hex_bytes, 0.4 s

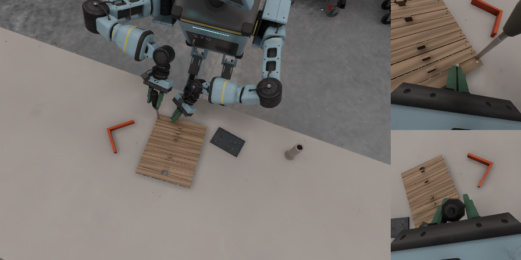R -140 870 544, -25 83 -49, -90 0 45, 35. L -62 1017 543, -55 73 -41, -60 0 80, 2. Base. Camera 1811, 4 90 43, 100 -5 0

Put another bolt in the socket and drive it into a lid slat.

88980472B800800800FFB800800800800800800FFF800800800
